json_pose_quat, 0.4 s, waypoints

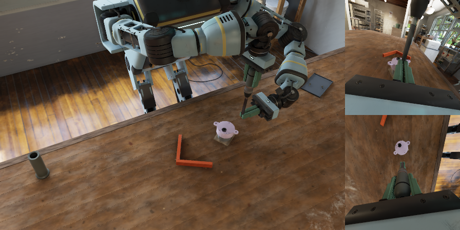R 497 85 1025, 0 0 -100, -98 -17 0, 30. L 498 91 855, 0 -100 -4, -100 0 0, 3. Base. Camera 1139 -537 1727, -62 31 -72, 44 90 1
{"right": {"position": [0.497, 0.085, 1.025], "rotation": [0.000, 0.766, -0.642, 0.000], "gripper": 0.030}, "left": {"position": [0.498, 0.091, 0.855], "rotation": [0.490, 0.512, -0.510, 0.488], "gripper": 0.003}, "base": [0.000, 0.000, 0.000]}

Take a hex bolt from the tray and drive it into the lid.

{"right": {"position": [0.497, 0.085, 1.022], "gripper": 0.000}, "left": {"position": [0.497, 0.091, 0.856], "rotation": [0.491, 0.510, -0.508, 0.490], "gripper": 0.005}}
